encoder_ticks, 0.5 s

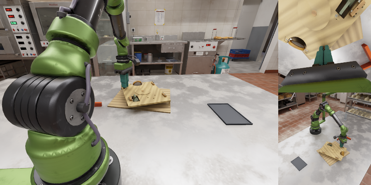R joints 17 39 13 89 -28 62 -77, 473 -64 58, 0 -1 -100, -87 50 0, 6. Camera -174 -122 314, 90 -2 -43, -3 -100 -1
2239,2492,2198,3061,1734,2757,1171,6

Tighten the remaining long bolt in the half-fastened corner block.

2161,2478,2090,3074,1831,2739,1619,6
